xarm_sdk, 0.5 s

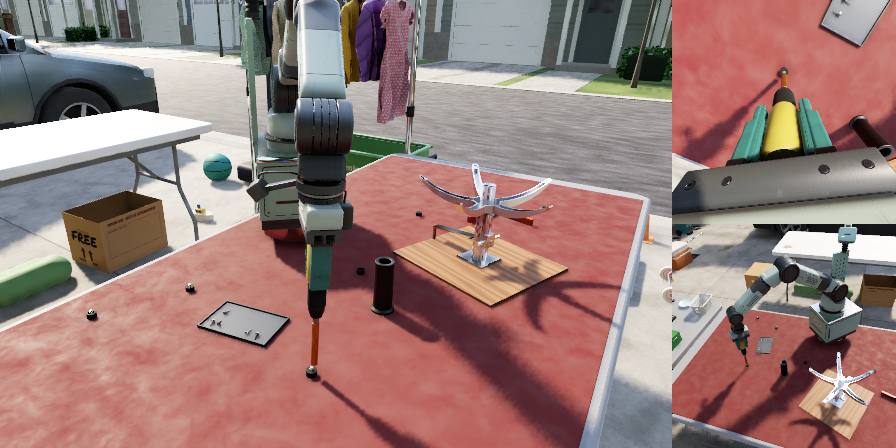R -38 -609 190, -4 0 -100, 0 100 0, 34. Camera -134 -1239 548, 18 90 -40, 98 -19 1
arm.set_servo_cartesian([-37.6, -609.4, 190.2, 179.8, -2.3, 179.9])
arm.set_gripper_position(309)

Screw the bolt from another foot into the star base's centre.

arm.set_servo_cartesian([-32.9, -609.4, 185.4, 179.5, -5.4, 179.9])
arm.set_gripper_position(0)
